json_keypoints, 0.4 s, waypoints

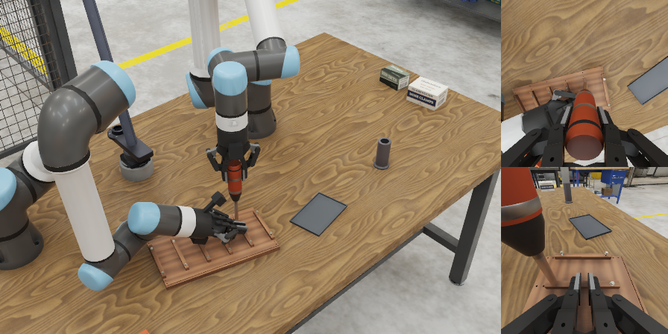R 428 47 43, 24 84 -49, 96 -27 0, 10. L 389 76 189, 1 -2 -100, 50 87 -1, 37. Camera 1312 -627 1140, -60 49 -63, 65 76 -2
{"right": {"points": [399.2, -53.6, 102.0, 413.2, 51.0, 42.9, 442.1, 42.8, 42.9]}, "left": {"points": [387.5, 77.7, 308.9, 403.3, 100.3, 188.7, 374.7, 50.7, 189.2]}}

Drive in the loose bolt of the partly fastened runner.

{"right": {"points": [398.0, -52.9, 98.6, 411.9, 51.4, 38.9, 441.3, 43.0, 38.8]}, "left": {"points": [387.8, 78.1, 300.9, 394.0, 84.2, 180.8, 384.0, 66.9, 181.1]}}
